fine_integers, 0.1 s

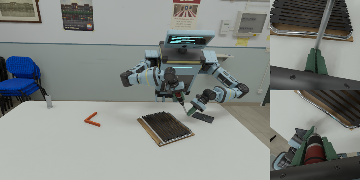R 448 -74 196, -13 47 -87, -40 -83 -39, 37. L 421 15 58, 18 -70 -69, -97 -26 0, 2. Base. Camera 1411 -408 654, -92 2 -38, 1 100 2
44764,-7362,19595,-26211,5161,3040,3704,42057,1496,5769,19988,-15360,8487,162,0,0,0

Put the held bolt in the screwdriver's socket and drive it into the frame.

44911,-7276,19645,-26421,3536,2775,2687,42113,1464,5828,19987,-15343,8518,0,-4,-17,0
